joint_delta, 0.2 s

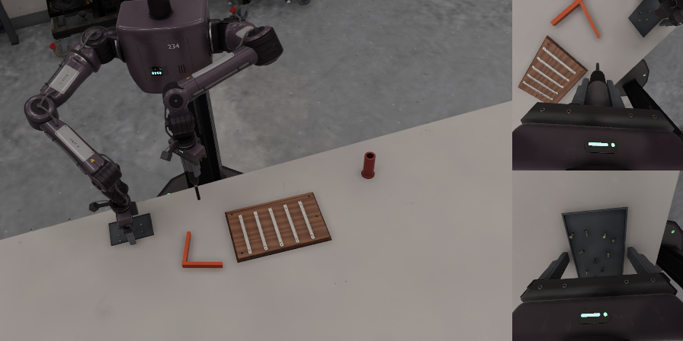R joints 78 35 -109 85 -64 -8 36, 486 -183 773, 0 0 -100, -97 -24 0, 110. L joints 119 22 -114 102 -72 23 128, 465 70 1025, 0 0 -100, -65 -76 0, 32. Torso joints 745. Base. Camera 1642 324 2324, -66 -3 -75, 3 100 -7

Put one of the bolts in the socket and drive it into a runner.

R505504503507493501503501 L501501501501499501500468 B500500500
